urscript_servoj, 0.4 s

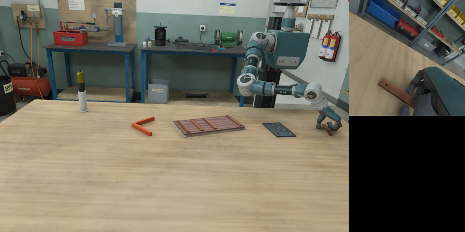R joints 52 21 -62 87 68 -62 -23, 538 83 -5, 1 2 -100, 27 96 2, 14, tips 17 27 106, 17 67 107, 7 44 74, -9 40 66, -21 39 60. Torso joints 608. Base. Camera 1683 -706 527, -92 3 -38, 2 100 4
servoj([0.9062, 0.3747, -1.0844, 1.5195, 1.1812, -1.0813, -0.3943])
rq_move(218)
set_thumb([0.017, 0.027, 0.106])
set_index([0.017, 0.067, 0.107])
set_middle([0.007, 0.044, 0.074])
set_ring([-0.009, 0.040, 0.066])
set_little([-0.021, 0.039, 0.060])
set_torso([0.608])
set_base([0.000, 0.000, 0.0000])

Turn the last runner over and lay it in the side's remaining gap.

servoj([0.9033, 0.3720, -1.0869, 1.5137, 1.1787, -1.0785, -0.3972])
rq_move(242)
set_thumb([0.018, 0.033, 0.105])
set_index([0.019, 0.061, 0.106])
set_middle([0.007, 0.044, 0.070])
set_ring([-0.009, 0.040, 0.062])
set_little([-0.020, 0.039, 0.057])
set_base([0.000, 0.000, -0.0001])
